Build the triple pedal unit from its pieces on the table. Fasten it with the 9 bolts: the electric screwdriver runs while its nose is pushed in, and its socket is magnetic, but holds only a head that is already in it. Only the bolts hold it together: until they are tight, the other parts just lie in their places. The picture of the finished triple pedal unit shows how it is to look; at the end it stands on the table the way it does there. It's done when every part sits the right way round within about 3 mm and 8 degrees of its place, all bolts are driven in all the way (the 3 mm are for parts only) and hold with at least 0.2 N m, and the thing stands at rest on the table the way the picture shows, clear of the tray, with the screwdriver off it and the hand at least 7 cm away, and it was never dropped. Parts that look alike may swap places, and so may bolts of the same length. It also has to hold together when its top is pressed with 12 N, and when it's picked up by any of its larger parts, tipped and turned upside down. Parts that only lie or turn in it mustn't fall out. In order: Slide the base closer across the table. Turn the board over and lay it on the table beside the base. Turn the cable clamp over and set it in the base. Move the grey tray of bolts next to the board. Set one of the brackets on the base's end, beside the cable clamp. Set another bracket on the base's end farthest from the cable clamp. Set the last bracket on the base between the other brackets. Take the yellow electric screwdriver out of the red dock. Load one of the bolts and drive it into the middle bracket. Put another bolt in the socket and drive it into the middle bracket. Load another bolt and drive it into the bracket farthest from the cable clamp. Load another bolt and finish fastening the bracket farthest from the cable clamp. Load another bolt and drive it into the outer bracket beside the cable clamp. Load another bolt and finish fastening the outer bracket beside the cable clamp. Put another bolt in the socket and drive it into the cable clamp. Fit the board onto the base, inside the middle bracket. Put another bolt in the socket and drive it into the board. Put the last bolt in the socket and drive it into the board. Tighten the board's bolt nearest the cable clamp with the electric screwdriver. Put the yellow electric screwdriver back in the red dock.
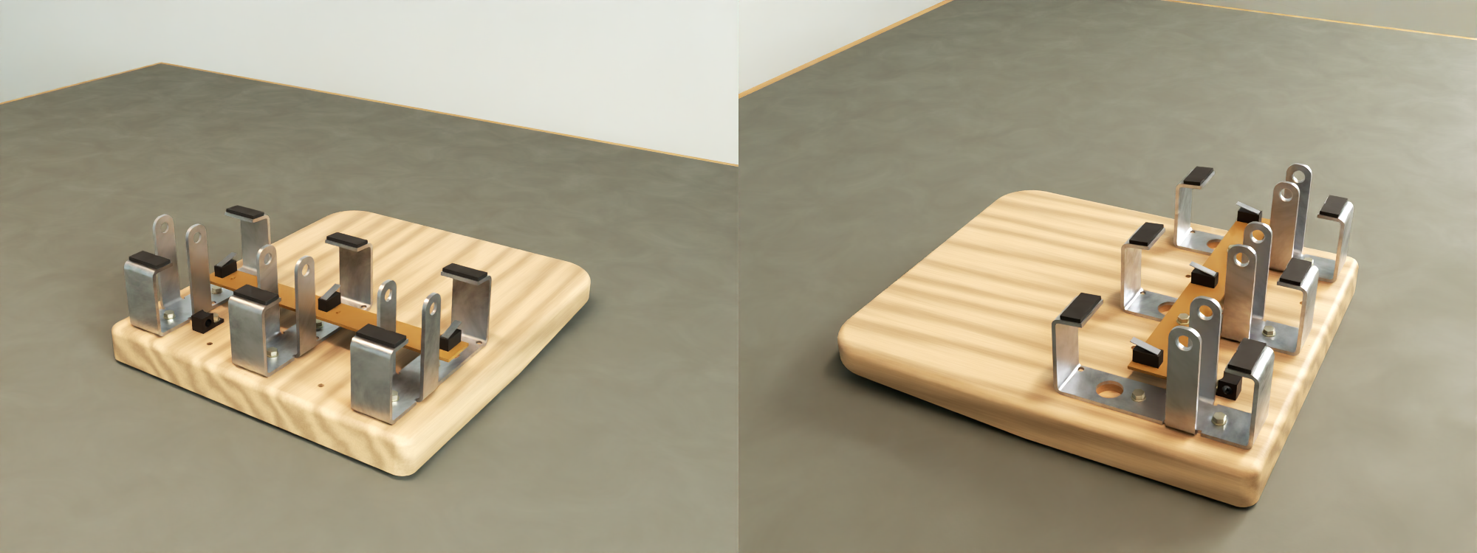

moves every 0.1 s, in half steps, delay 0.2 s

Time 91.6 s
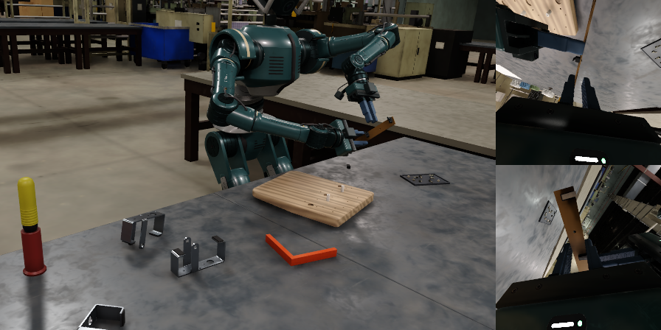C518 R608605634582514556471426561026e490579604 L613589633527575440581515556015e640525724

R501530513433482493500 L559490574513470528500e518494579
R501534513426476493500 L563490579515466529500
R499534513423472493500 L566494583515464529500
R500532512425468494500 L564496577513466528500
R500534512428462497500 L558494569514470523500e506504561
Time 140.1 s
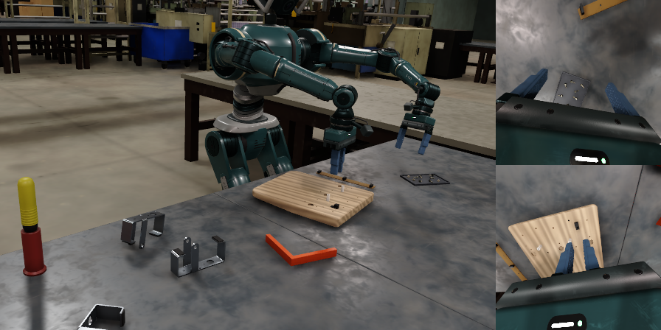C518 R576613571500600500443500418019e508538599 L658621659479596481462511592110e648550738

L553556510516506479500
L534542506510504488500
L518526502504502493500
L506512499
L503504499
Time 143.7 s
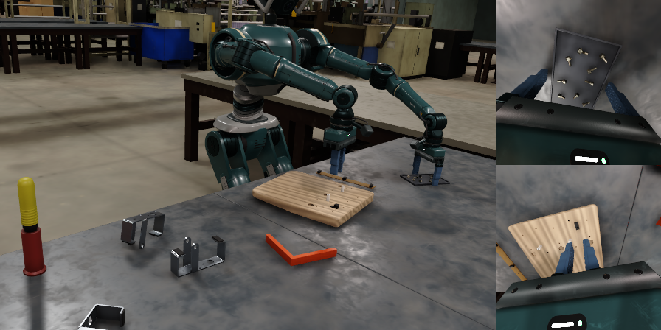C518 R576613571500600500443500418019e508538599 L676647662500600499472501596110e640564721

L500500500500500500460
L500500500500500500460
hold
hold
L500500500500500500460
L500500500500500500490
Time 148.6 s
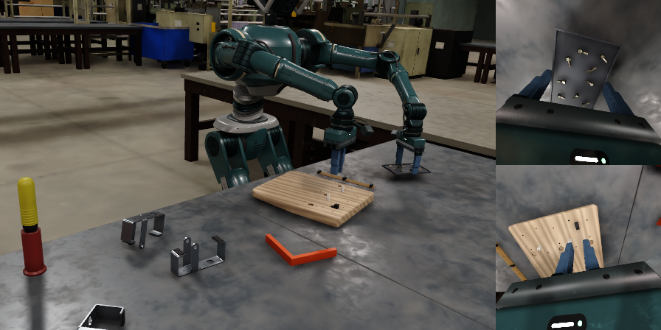C518 R576613571500600500443500418019e508539599 L660640669501600499472501596096e647551736

L397488541
L398490544
L401492543
L417500537e500500500
Re502492501 L437510528
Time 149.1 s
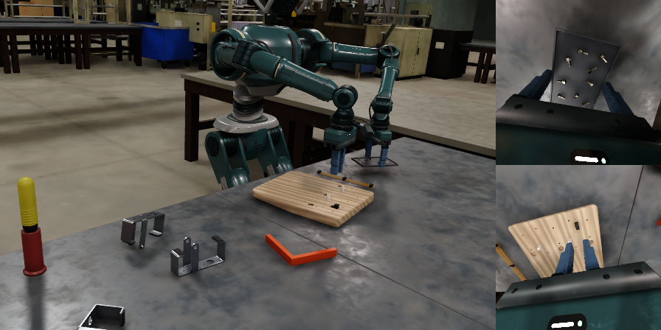C518 R576613571500600500443500418019e508539599 L630639682501600499472501596096e649548745

L463516517
L483520508
L495518504
L500504500
L500498500
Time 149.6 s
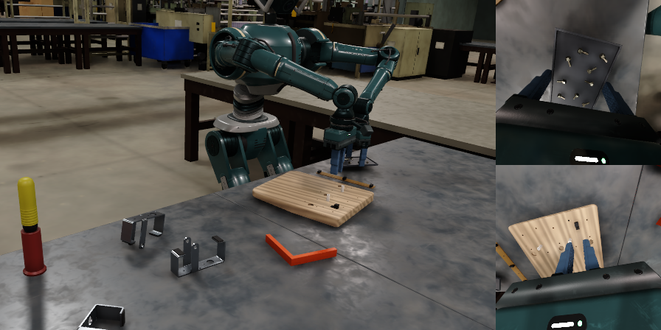C518 R576613571500600500443500418019e509538599 L616642688500600499472501596096e649549743

hold
hold
hold
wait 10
L500498500
L500502500
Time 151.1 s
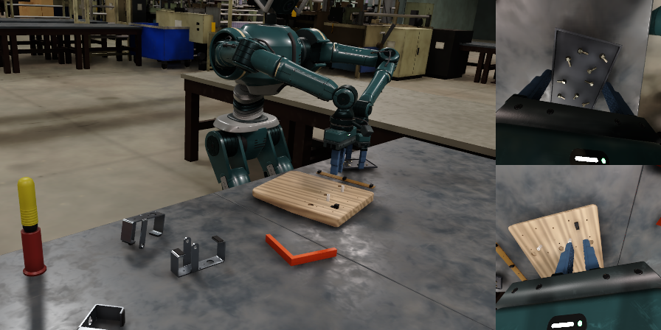C518 R576613571500600500443500418019e509538599 L616644688500600499472501596096e648550743

L500504500
L500504500
L500504500500498500500
L498502499
L498498499
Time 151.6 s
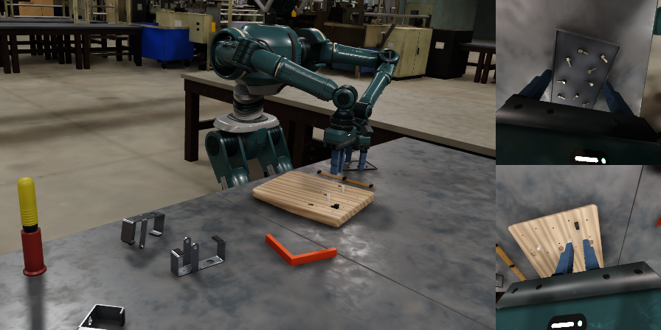C518 R576613571500600500443500418019e509538599 L616647688500600499472501596096e648551743

hold
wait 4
L500502500502500501514
L500502500502500501508
hold
hold
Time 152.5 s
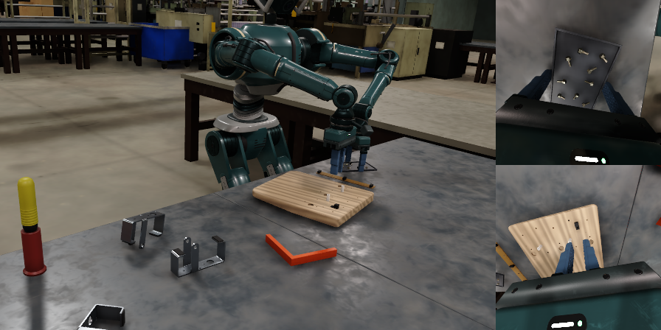C518 R576613571500600500443500418019e509538599 L616647688500600500471500596101e648552742

L499500502
hold
L500498500
L500494500
L500486500
L499472502
L502458501
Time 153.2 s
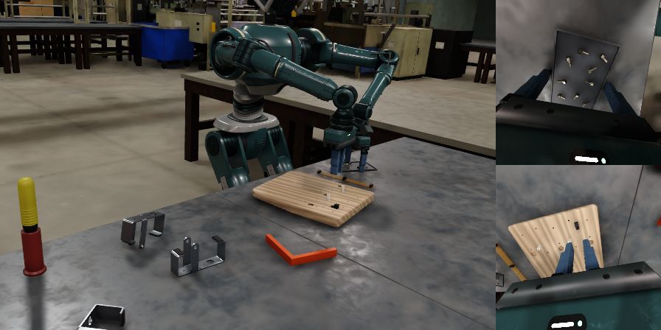C518 R576613571500600500443500418019e509538599 L616647688500600500471500596104e648552742

L503440499
L503426499
L500412500
L499406502
L499414502
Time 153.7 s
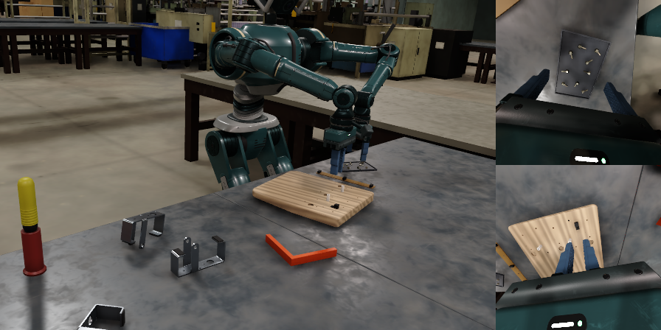C518 R576613571500600500443500418019e509538599 L616634688500600500471500596104e649545746

L498432499e497462515
L499456497
L501476498500502500500
L501490498
hold
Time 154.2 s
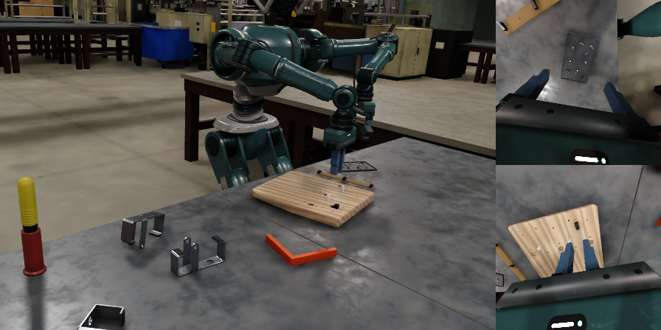C518 R576613571500600500443500418019e509538599 L616614688500600500471500596104e649535751

L500500500
hold
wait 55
B500498501
B499495502
B499491503
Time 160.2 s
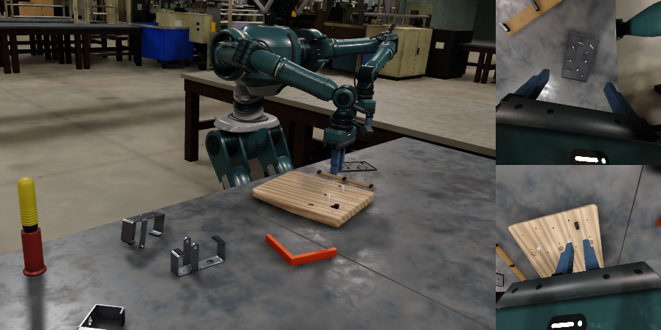C518 R576613571500600500443500418019e509538599 L616612688500600500472500596104e648535752

B499488503
B498486504
B497483505
B497480507
B498478508
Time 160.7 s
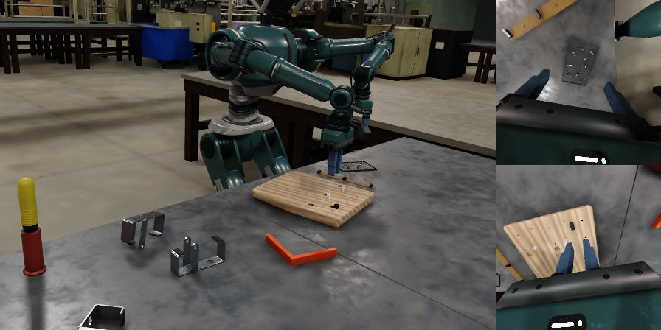C518 R574613568500600500444500417019e506538596 L612612686500600500471500596104e644535750

B497475508
B497473508
B496471509
B496469510
B496467511
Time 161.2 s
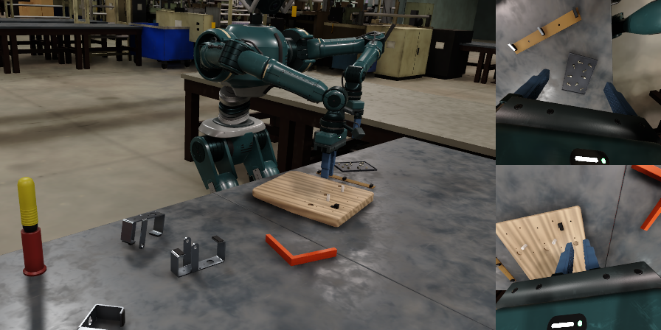C518 R568613563500600500446500416019e500538588 L604612681500600500468500595104e633535746

B496465511
B496464512
B496463512
B495462512
B495461513
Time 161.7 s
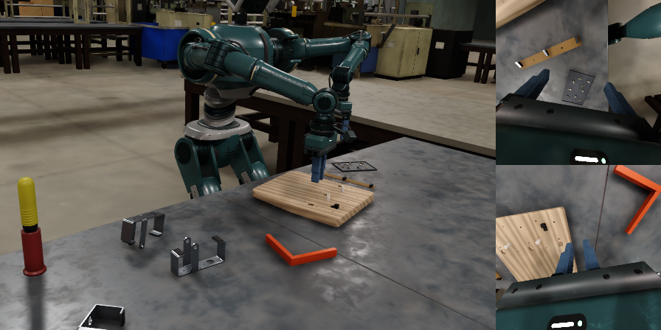C518 R560613552500600500450500413019e491538576 L590612672500600500464500593104e618535739

B495460513
B495460513
B495460513
B496460513
B496460512
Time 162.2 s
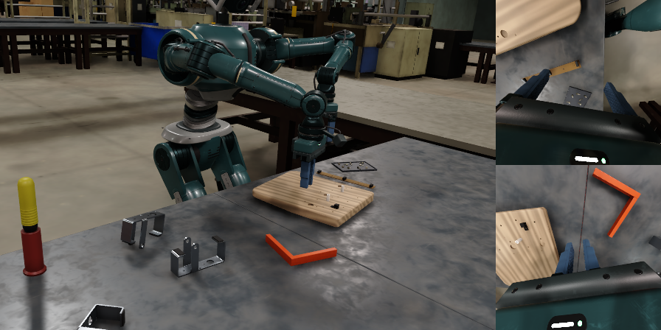C518 R551613541500600500454500411019e481538562 L575612662500600500459500591104e600535731

R501500498 B495461512
B495463512
B496464512
B496465512
B496466511
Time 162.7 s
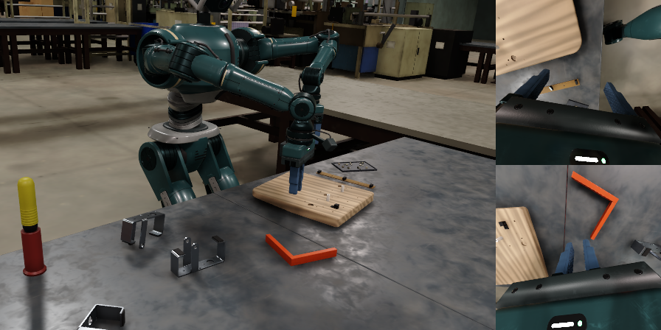C518 R543613531500600500458500409019e472538547 L562612653500600500456500590104e583535721

B496468510
B496470510
B496472509
B497474508
B497476507
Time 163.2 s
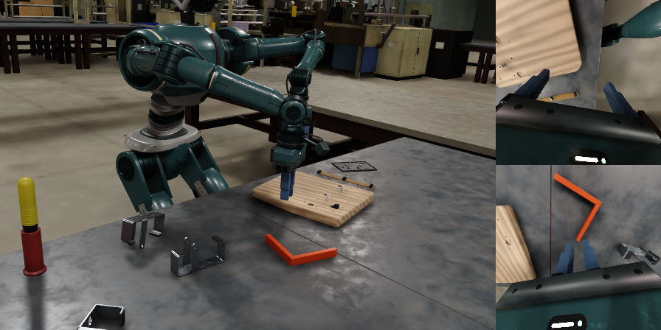C518 R537613520500600500462500408019e465538534 L550612643500600500452500588104e569535713

B497479507
B498482506
B498485505
B499488504
B499491503
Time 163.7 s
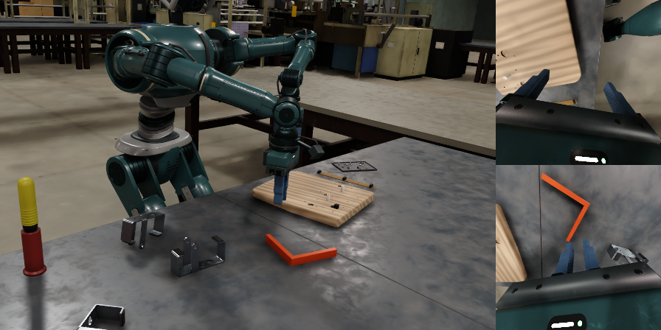C518 R532613513500600500464500407019e460538525 L543612636500600500450500586104e559535706

B499493502
hold
hold
hold
hold
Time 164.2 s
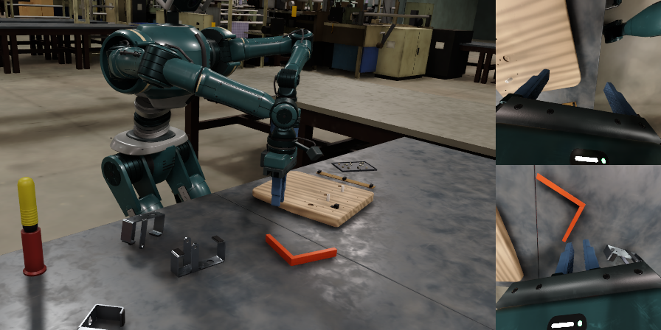C518 R531613511500600500465500406019e459538521 L540612634500600500449500586104e556535704

hold
hold
hold
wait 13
R492502497499496502540
R479504491498486503540
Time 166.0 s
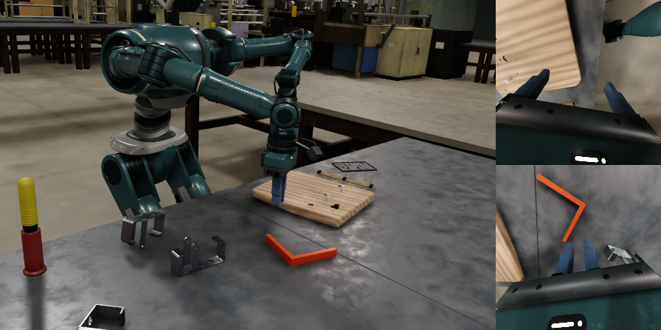C518 R531613511500600500465500406019e459538522 L541612634500600500449500586104e556535704

R455508481495470508540
R424514470493450515540
R402518460491438521539
R396518454492432523500
R396516452495432526500
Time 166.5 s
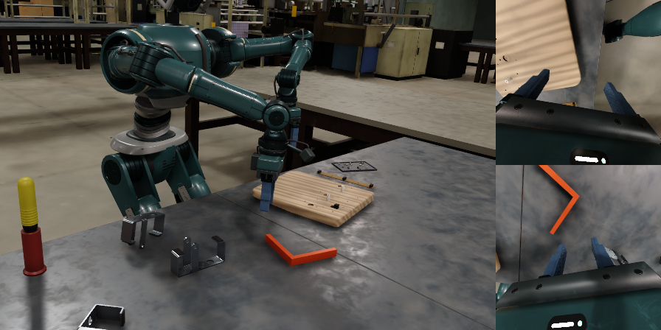C518 R522615507494600495487495401052e453537519 L541612634500600500449500586104e556535704

R394516453499432528500
R400516456500438529500e440512485
R411520461501446524500
R435524472501462517500e460520491
R468520484501482510500
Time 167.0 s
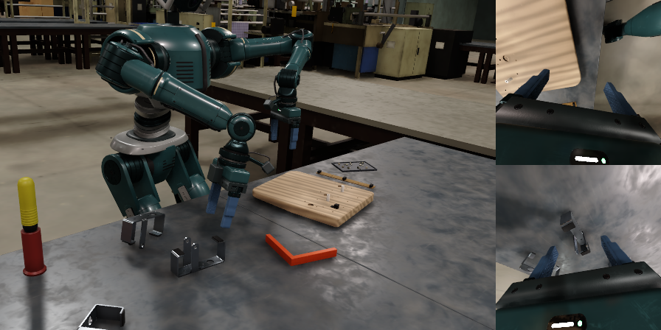C518 R496619496479596483544494410082e436538513 L541612634500600500449500586104e556535704

R489514495
hold
hold
R500500500
hold
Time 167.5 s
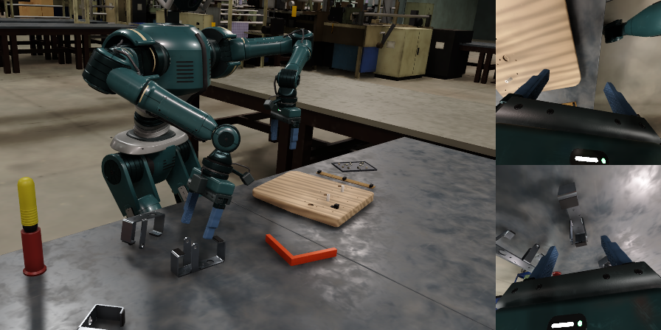C518 R484624491473594478563500422082e431541512 L541612634500600500449500586104e556534704

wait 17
R500502500500500500472
R498506499
R498514496
R493526493
R491534492
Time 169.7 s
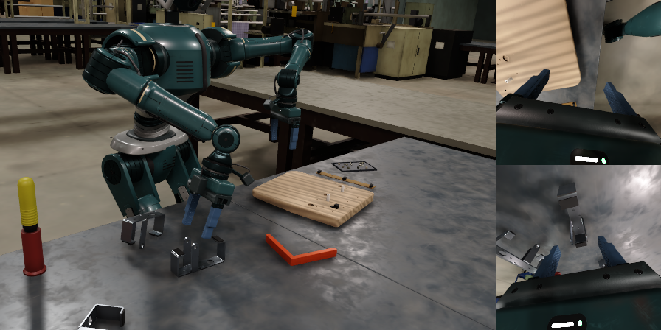C518 R484625491473594479563500422067e431541512 L541612634500600500449500586104e556534704

R489538491
R491536492
R492530495
R495520497
R498510499
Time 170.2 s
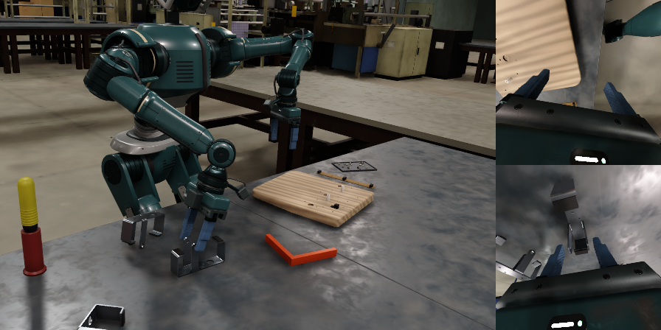C518 R481633489473594479563501422054e432545512 L541612634500600500449500586104e556534704

R500504500
hold
R500500500500502500460
R500500500500502500460
R500500500500500500460
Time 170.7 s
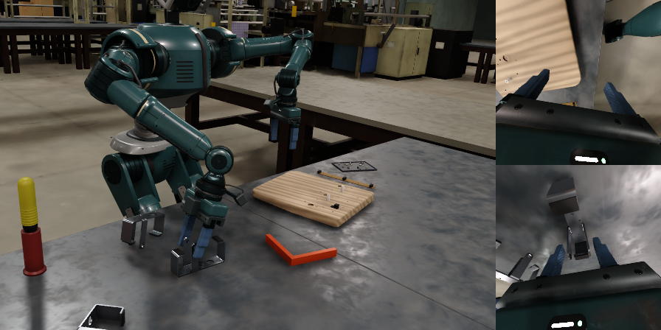C518 R481636489473594479563500422054e432546512 L541612634500600500449500586104e556534704

R500500500500500500460
hold
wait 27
R500496500
R502490501500498500500
R508480505501494498500
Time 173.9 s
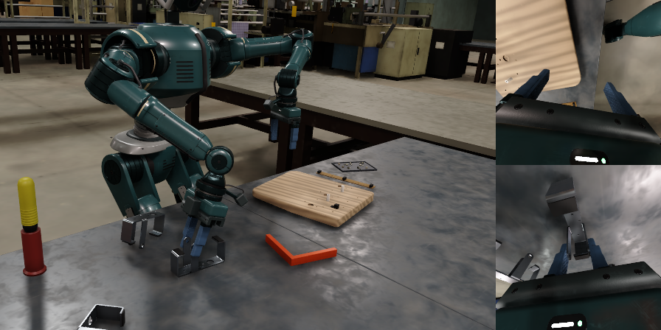C518 R481636489473594479562500422036e432546512 L541612634500600500449500586104e556534704

R517470514503490499500
R537468531506482499500
R558470547507470497500
R572480558508460495500
R577488564509456497500
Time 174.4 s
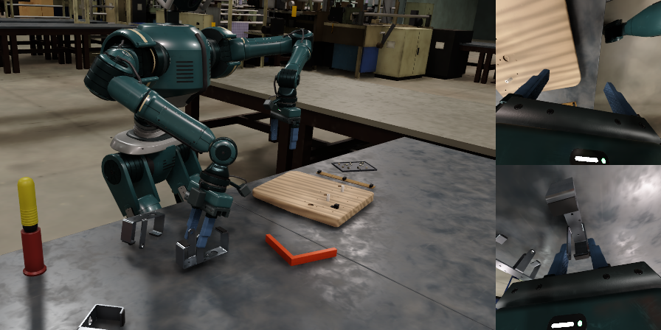C518 R485631492475594479568502427036e432544512 L540612634500600500449500586104e556534704

R581492569509454497500
R581492569508452495500
R580492568506452494500
R579492565506452494500
R581490567503454495500
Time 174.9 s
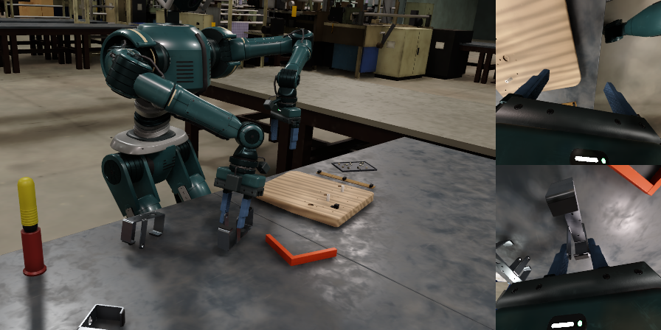C518 R505627509487597478592503461036e444543515 L541612634500600500449500586104e556534704

R581488567502454497500
R581488567500452496500e559494531
R580492568500452496500 Le500502500
R580490568499452494500e558500535
R584488569499454494500
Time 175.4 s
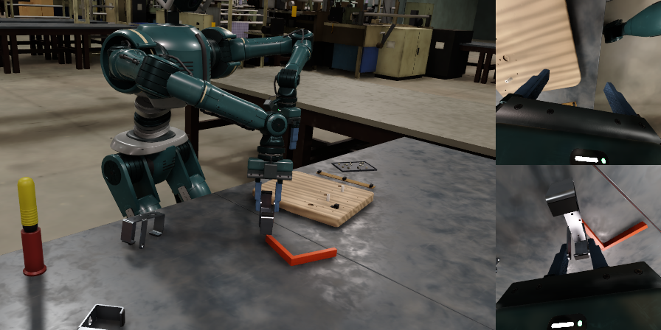C518 R524625525499598478600501500036e459543521 L541612634500600500449500586104e556535704

R580492568496454495500
R581486569494452494500
R579488570493452496500
R578488567493454496500
R577490564492456495500
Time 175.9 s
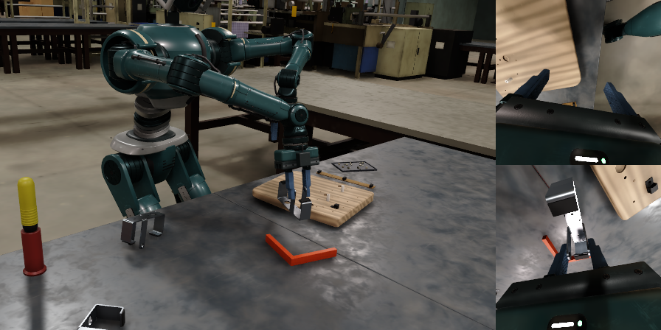C518 R548623545515597478588497547036e474544533 L541612634500600500449500586104e556535704

R574494562492458495500
R559502552493466496500
R541512536495476497500
R521520519497486498500
R509522508
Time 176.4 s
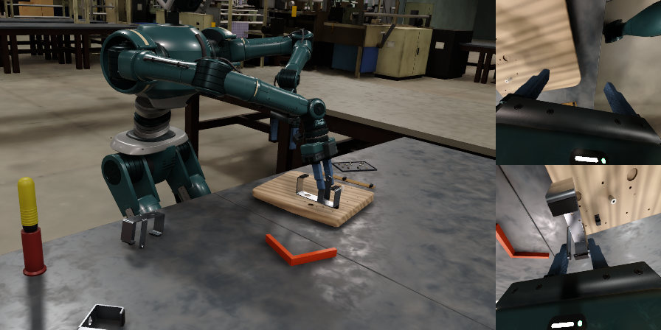C518 R567621562526594480563499578036e487547548 L541612634500600500449500586104e556535704

R503516502
R502508501500500500500
R500504500
hold
hold
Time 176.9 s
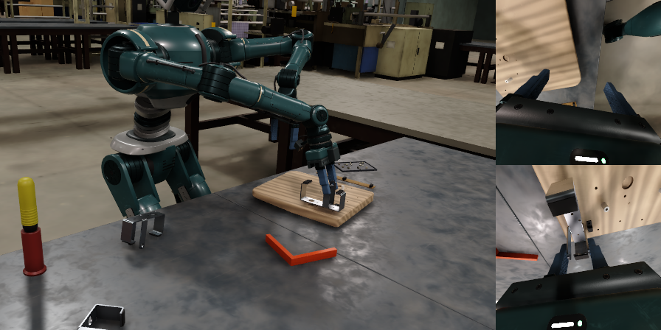C518 R571626564528594480558500581036e489551551 L541612634500600500449500586104e556535704

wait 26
R499502502
R497506501
R497508501
R498506499499500502500
R500506500
